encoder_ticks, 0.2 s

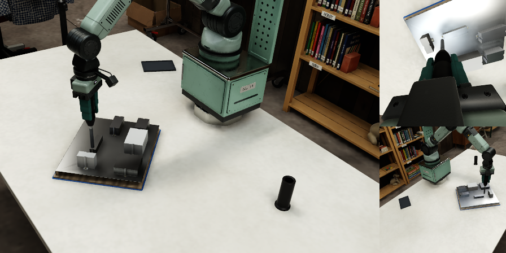R joints -2 46 3 87 -1 48 58, 548 7 952, -2 1 -100, -80 -60 0, 33. Camera 1040 1033 1687, -54 -62 -57, -78 62 7
2030,2572,2080,3033,2036,2596,2708,33

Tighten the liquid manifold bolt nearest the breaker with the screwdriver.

2025,2593,2073,3023,2044,2584,2730,0
